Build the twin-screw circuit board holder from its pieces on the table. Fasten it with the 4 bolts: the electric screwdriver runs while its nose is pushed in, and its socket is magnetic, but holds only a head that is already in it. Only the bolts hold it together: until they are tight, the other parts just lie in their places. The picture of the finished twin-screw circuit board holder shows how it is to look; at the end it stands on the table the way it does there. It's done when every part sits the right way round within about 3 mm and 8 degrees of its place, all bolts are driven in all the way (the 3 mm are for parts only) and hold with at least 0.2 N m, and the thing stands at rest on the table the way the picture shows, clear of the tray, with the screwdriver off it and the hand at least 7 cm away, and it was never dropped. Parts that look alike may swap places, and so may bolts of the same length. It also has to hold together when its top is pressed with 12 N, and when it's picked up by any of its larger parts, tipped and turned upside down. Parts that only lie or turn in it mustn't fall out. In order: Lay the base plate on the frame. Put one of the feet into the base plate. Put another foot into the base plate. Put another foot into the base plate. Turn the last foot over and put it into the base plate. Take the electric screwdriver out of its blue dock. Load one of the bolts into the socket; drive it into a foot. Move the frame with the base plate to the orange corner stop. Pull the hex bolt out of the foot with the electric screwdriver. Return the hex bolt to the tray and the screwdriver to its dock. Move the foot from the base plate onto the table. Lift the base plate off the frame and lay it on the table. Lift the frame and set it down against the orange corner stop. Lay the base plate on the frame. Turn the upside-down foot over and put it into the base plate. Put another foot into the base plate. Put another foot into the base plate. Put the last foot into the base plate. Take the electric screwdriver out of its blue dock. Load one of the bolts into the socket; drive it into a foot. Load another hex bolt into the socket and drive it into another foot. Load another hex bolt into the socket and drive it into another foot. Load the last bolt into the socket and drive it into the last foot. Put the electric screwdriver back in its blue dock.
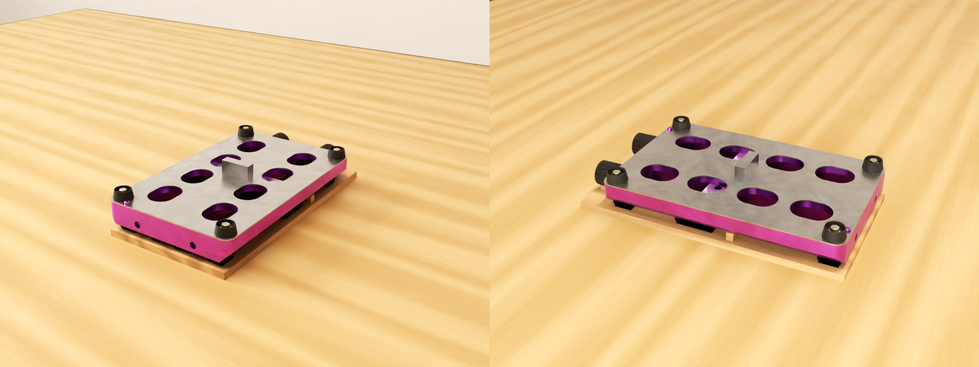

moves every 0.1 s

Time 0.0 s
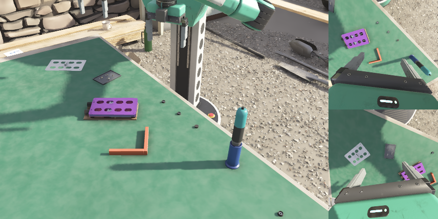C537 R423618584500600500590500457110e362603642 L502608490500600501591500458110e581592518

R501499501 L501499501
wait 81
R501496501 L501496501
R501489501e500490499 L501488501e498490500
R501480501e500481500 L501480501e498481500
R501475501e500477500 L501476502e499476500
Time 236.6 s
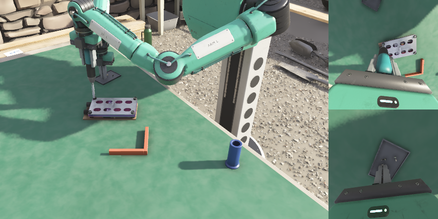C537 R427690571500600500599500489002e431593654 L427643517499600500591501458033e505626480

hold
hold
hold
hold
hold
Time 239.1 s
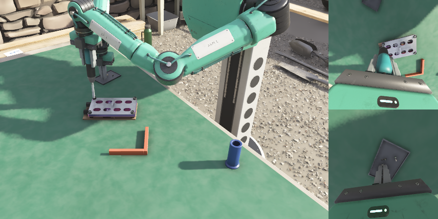C537 R427690571500600500599500489002e431593654 L427644517498600500591502458033e505626480

hold
L503501500
L503504500
L502505500
hold
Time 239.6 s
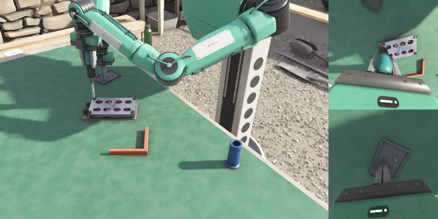C537 R427690571500600500599500489002e431593654 L427644517498600501591502458033e505627480

hold
L502503499
L502504499
hold
L504504500
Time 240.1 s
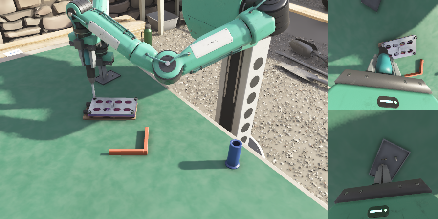C537 R427690571500600500599500489002e431593654 L427645518500600500591500458033e505626480

L504505498
hold
hold
hold
hold
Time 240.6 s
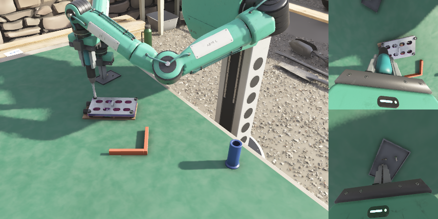C537 R427690571500600500599500489002e431593654 L427645517502600501591499459033e504626481

L504504499
hold
L503505497
L502506498
L501505500
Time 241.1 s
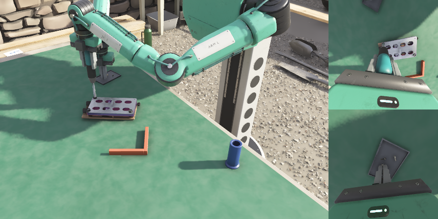C537 R427690571500600500599500489002e431593654 L427645517499600502591502459033e505627480

hold
hold
L504504499
hold
L504505499
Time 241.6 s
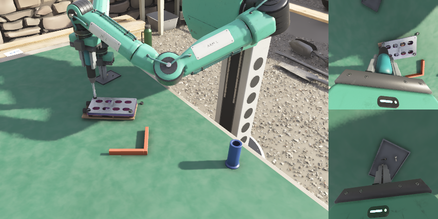C537 R427690571500600500599500489002e431593654 L427645517500600501591501458034e505627480

hold
hold
L503505500
hold
hold
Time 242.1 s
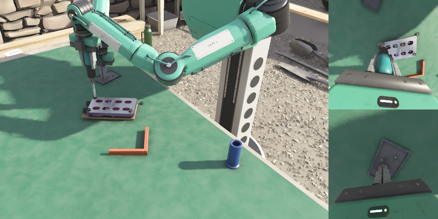C537 R427690571500600500599500489002e431593654 L427646517500600502591501458034e505627480

hold
hold
L503505499
hold
hold
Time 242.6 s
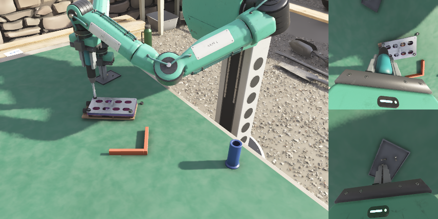C537 R427690571500600500599500489002e431593654 L427646517500600502591501458034e505627480

hold
L503505499
hold
hold
L503505499
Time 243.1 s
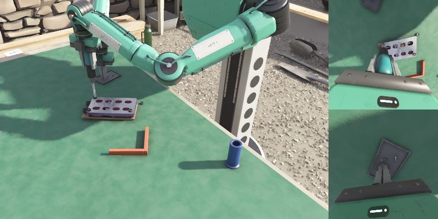C537 R427690571500600500599500489002e431593654 L427646517500600502591501458034e505627480

hold
L503505499
L503505498
hold
L503505498
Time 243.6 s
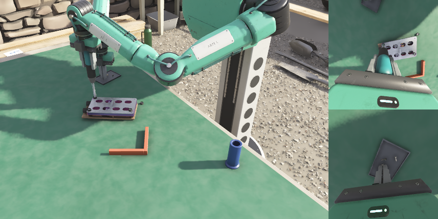C537 R427690571500600500599500489002e431593654 L427646517500600503591501458033e505627480

hold
hold
hold
hold
hold
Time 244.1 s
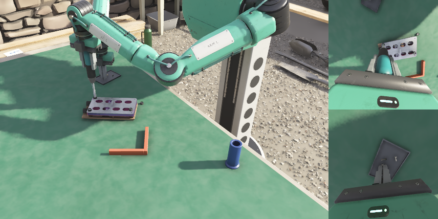C537 R427690571500600500599500489002e431593654 L427646517500600502591501458033e505627480

Le500505507
hold
L503505499
hold
L503503499
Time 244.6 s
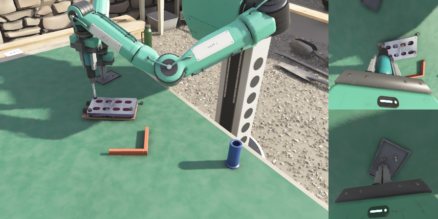C537 R427690571500600500599500489002e431593654 L427646517500600502591501458033e505629482

hold
hold
hold
hold
L503505499
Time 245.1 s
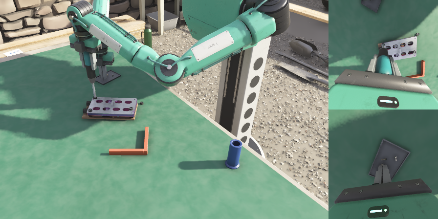C537 R427690571500600500599500489002e431593654 L427646517500600503591501458033e505629482

L503504499
hold
hold
hold
hold
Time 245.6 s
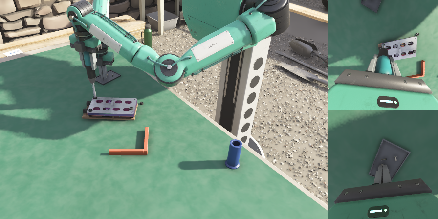C537 R427690571500600500599500489002e431593654 L427647517500600503591501458033e505629482

hold
hold
hold
hold
hold
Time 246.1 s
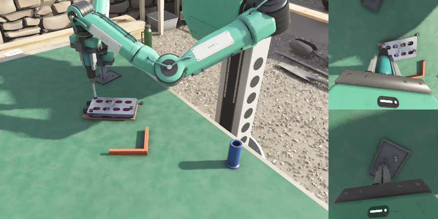C537 R427690571500600500599500489002e431593654 L427647517500600503591501458033e505629482

hold
hold
hold
hold
hold
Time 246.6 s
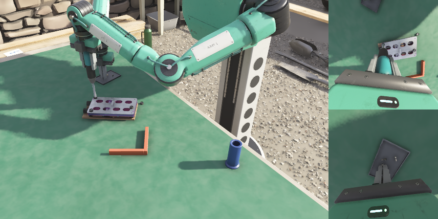C537 R427690571500600500599500489002e431593654 L427647517500600502591501458033e505629482

hold
L502505499
L502503499
hold
hold
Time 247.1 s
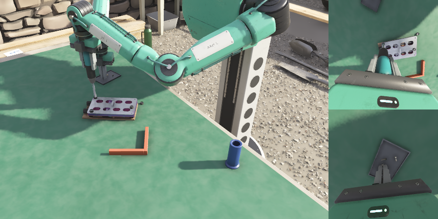C537 R427690571500600500599500489002e431593654 L427647517500600502591501458033e505629482

hold
hold
hold
hold
hold
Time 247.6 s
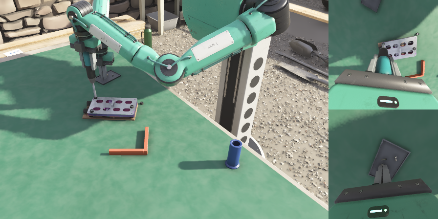C537 R427690571500600500599500489002e431593654 L427647517500600502591501458033e505629482

hold
hold
L503505499
L502504499
hold
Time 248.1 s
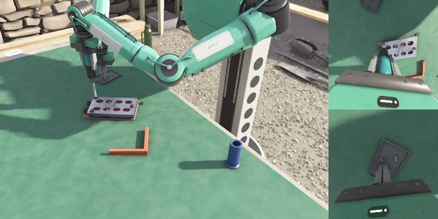C537 R427690571500600500599500489002e431593654 L427647517500600503591501458033e505629482

L502504499
hold
hold
hold
hold
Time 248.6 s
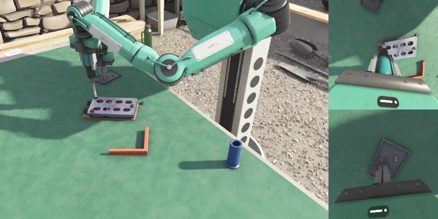C537 R427690571500600500599500489002e431593654 L427647517501600503591501458033e505629482

L502503499
hold
hold
hold
L502504499
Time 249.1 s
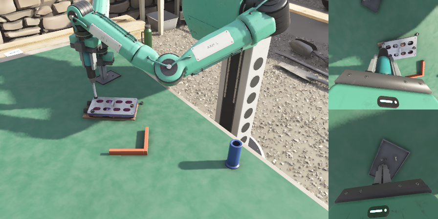C537 R427690571500600500599500489002e431593654 L427647517501600502591500458033e505629482

hold
L502504499
hold
L502503499
L502504499
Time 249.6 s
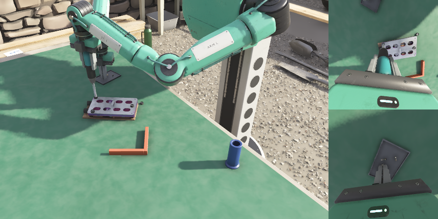C537 R427690571500600500599500489002e431593654 L427647517501600502591500458033e505629482

L502503499
hold
hold
hold
hold
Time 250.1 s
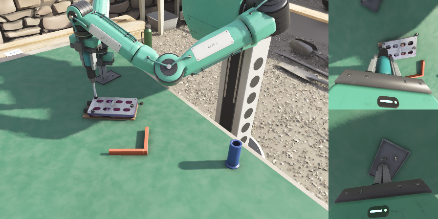C537 R427690571500600500599500489002e431593654 L427647518501600502591500458033e505629482

hold
hold
hold
hold
hold
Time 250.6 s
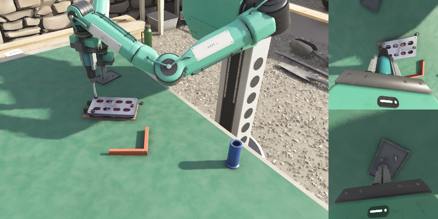C537 R427690571500600500599500489002e431593654 L427647517501600502591500458033e505628482

hold
L502504499
hold
hold
L502503499
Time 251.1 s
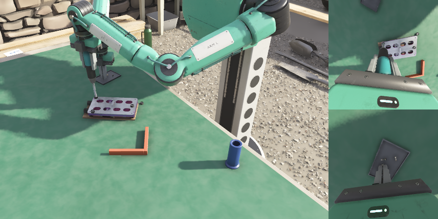C537 R427690571500600500599500489002e431593654 L427647517500600501591500458033e505629482

L502504499
L502503499
hold
hold
hold
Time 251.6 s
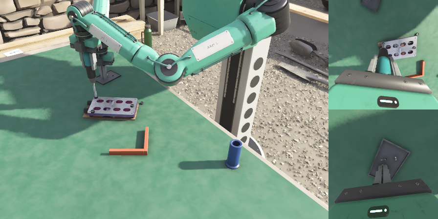C537 R427690571500600500599500489002e431593654 L427647517501600502591500458033e505629482

hold
hold
hold
hold
hold
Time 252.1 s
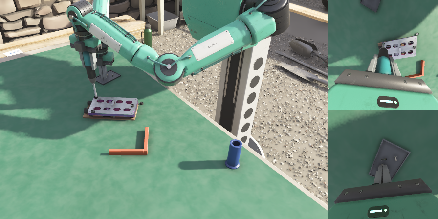C537 R427690571500600500599500489002e431593654 L427647518501600502591500458033e505629482

L502504498
L502503499
L502504498
L502503499
L502503499
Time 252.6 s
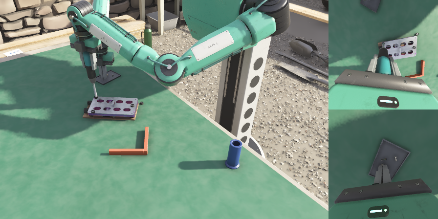C537 R427690571500600500599500489002e431593654 L427647517501600502591500458033e505629482

hold
L502504498
L502503498
hold
hold
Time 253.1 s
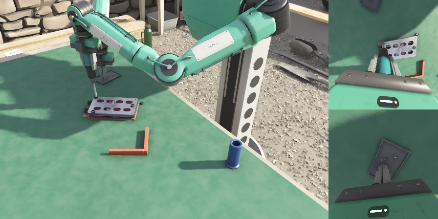C537 R427690571500600500599500489002e431593654 L427647518501600502591500458033e505629482

hold
hold
hold
hold
hold
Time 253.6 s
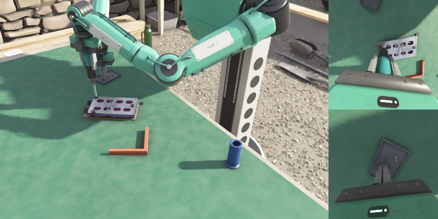C537 R427690571500600500599500489002e431593654 L427647517501600502591500458033e505629482

hold
hold
L501505499
L502503499
hold
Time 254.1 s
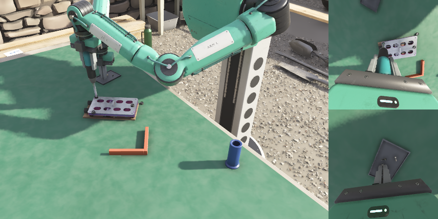C537 R427690571500600500599500489002e431593654 L427647517501600501591500458032e505629482

hold
L501503498
hold
hold
hold
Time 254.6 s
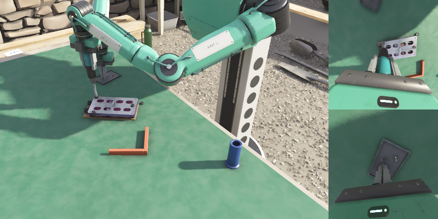C537 R427690571500600500599500489002e431593654 L427647517501600502591500458033e505629482

hold
hold
hold
hold
hold
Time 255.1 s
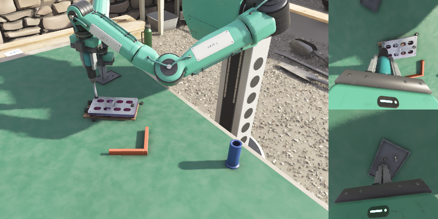C537 R427690571500600500599500489002e431593654 L427647517501600502591500458033e505629482

hold
hold
hold
hold
hold
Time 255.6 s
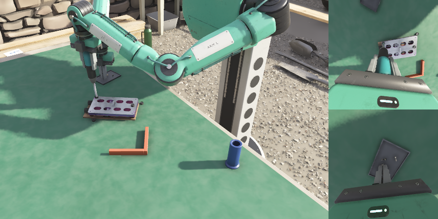C537 R427690571500600500599500489002e431593654 L427647517501600502591500458033e505629482

hold
hold
hold
hold
hold
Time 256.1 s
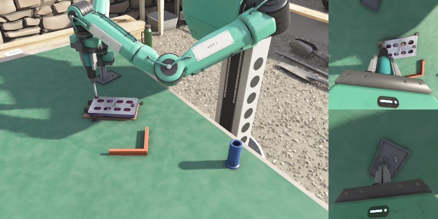C537 R427690571500600500599500489002e431593654 L427647517500600500591500458033e505629482

hold
L502504499
L502503500
hold
L501504499
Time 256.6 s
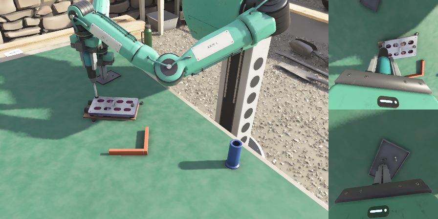C537 R427690571500600500599500489002e431593654 L427647517501600501591500458033e505629482

L501503499
hold
hold
hold
hold
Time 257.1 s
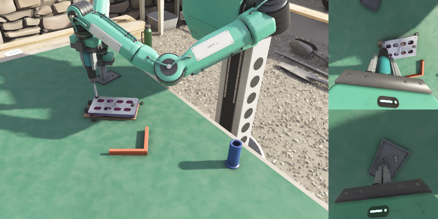C537 R427690571500600500599500489002e431593654 L427647517501600501591500458033e505629482

hold
hold
hold
L501504499
hold
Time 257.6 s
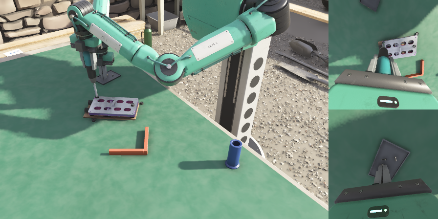C537 R427690571500600500599500489002e431593654 L427647517501600500591500458033e505629482

L501503499
L501503499
hold
hold
hold
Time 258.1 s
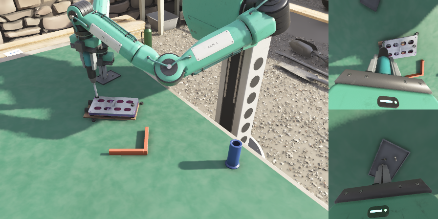C537 R427690571500600500599500489002e431593654 L427647517501600501591500458033e505629482

hold
hold
L501504499
L501503499
hold
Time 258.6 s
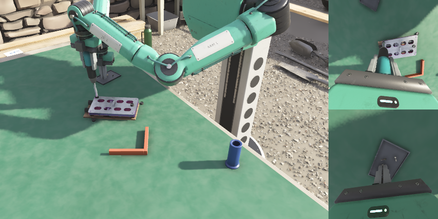C537 R427690571500600500599500489002e431593654 L427647517501600501591500458033e505629482

hold
hold
hold
hold
hold
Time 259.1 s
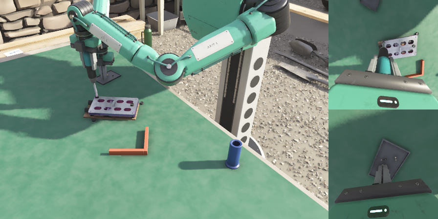C537 R427690571500600500599500489002e431593654 L427647517501600501591500458033e505629482

hold
hold
L502504500
L501503500
hold
